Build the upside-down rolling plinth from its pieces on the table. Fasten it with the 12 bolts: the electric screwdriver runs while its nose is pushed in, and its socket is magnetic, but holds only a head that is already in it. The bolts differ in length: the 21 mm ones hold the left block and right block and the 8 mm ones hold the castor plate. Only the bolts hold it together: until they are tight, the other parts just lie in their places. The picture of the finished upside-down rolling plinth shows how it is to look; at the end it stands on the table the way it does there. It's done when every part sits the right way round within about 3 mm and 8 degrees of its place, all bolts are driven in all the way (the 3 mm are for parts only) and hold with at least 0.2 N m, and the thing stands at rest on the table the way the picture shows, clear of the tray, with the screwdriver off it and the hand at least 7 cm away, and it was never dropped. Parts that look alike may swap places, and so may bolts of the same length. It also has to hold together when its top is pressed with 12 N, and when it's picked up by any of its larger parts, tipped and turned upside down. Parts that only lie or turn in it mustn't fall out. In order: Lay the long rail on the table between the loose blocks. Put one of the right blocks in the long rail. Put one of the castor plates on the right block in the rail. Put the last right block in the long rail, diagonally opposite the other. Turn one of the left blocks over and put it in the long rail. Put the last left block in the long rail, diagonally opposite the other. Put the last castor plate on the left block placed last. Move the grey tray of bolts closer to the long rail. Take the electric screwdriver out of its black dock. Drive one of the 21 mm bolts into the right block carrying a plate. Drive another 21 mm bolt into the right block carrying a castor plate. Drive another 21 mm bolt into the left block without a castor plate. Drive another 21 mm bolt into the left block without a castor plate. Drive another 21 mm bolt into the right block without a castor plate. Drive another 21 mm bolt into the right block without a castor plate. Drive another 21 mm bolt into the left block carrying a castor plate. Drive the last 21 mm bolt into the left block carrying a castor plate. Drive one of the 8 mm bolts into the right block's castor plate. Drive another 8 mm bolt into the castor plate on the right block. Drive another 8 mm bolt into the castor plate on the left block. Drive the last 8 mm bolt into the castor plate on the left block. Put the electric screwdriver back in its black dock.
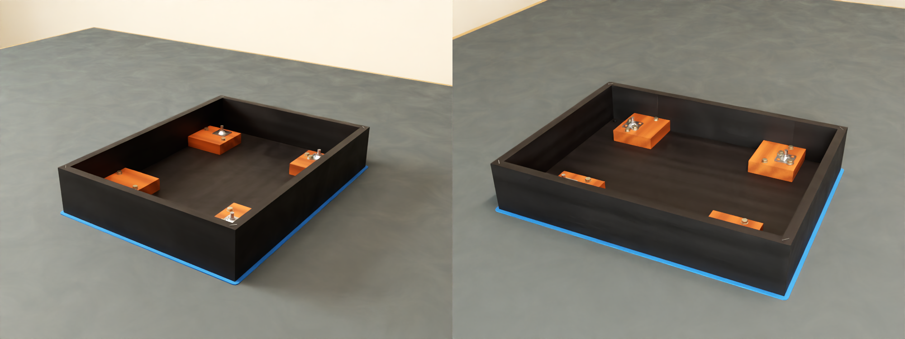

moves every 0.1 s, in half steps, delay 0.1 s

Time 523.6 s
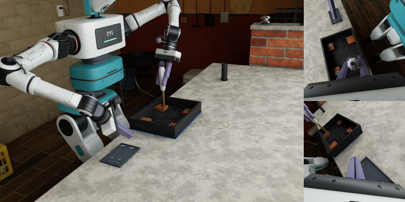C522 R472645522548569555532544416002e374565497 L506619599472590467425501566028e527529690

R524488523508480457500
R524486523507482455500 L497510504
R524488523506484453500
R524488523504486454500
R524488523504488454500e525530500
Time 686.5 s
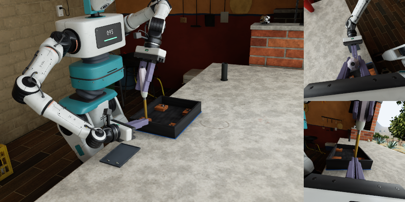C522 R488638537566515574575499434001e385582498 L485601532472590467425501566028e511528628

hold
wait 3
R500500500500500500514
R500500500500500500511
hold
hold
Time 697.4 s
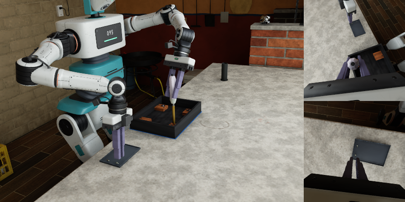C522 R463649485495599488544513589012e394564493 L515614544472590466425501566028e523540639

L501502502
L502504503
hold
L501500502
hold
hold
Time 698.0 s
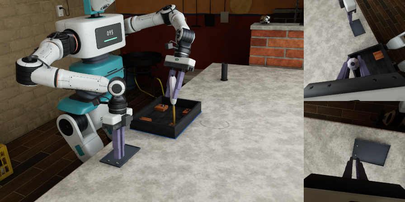C522 R463649485495599488544513589012e394564493 L515615544472590466425501566028e523540639

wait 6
L500500500
L499504498
L499506498
L500506500
hold
hold
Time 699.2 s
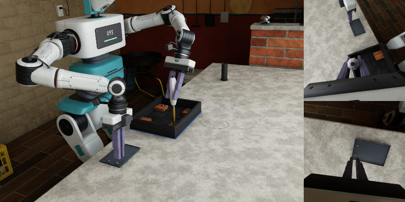C522 R463649485495599488544513589012e394564493 L515617544472590466425501566028e523541639

L500498500
hold
hold
hold
hold
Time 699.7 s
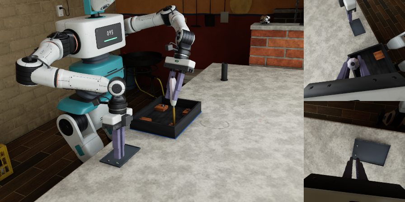C522 R463649485495599488544513589012e394564493 L515617544472590466425501566028e523541639

hold
hold
hold
L500500500
hold
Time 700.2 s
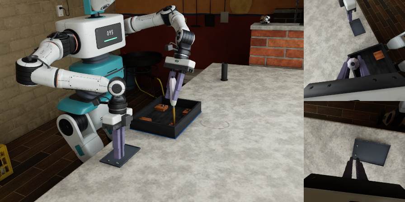C522 R463649485495599488544513589012e394564493 L515617544472590466425501566028e523541639

hold
hold
hold
hold
hold
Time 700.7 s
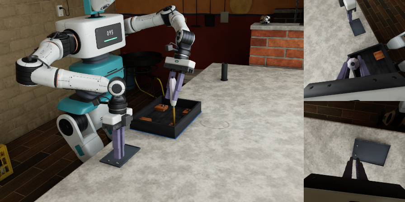C522 R463649485495599488544513589012e394564493 L515617544472590466425501566028e523541639

hold
hold
hold
L501498502
hold
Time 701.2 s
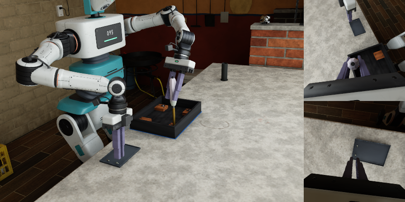C522 R463649485495599488544513589012e394564493 L515617544472590466425501566028e523541639

hold
hold
hold
hold
hold
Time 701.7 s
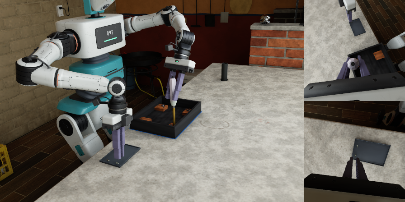C522 R463649485495599488544513589012e394564493 L515617544472590466425501566028e523541639

hold
hold
hold
hold
hold
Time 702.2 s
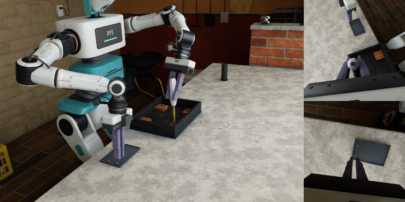C522 R463649485495599488544513589012e394564493 L515617544472590466425501566028e523541639

R500502500
R499506498
R497512499498502501500
R497518502498504501500
R497524502500506500500
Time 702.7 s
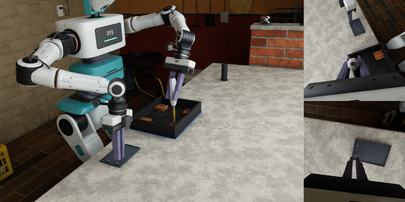C522 R463651485494599487545514588012e394565493 L515617544472590466425501566028e523541639

R498524501
R499520503
R499514503
hold
R500506500
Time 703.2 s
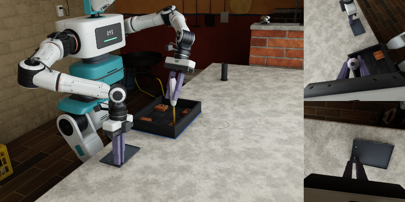C522 R463656485494599487547514587012e395566493 L515617544472590466425501566028e523541639

R500506500500500500494
hold
hold
hold
hold
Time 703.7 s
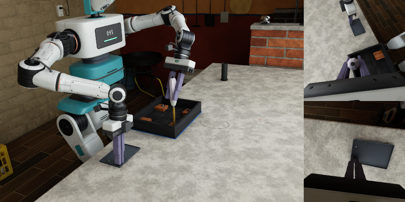C522 R463656485494599487547514587005e395567493 L515617544472590466425501566028e523541639

hold
hold
hold
hold
hold
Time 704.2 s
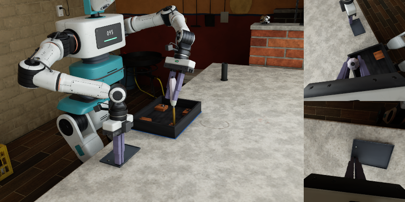C522 R463656485494599487547514587005e395567493 L515617544472590466425501566028e523541639

hold
R498506501
R497504504
R497502506503500498500
R495502507507500496500
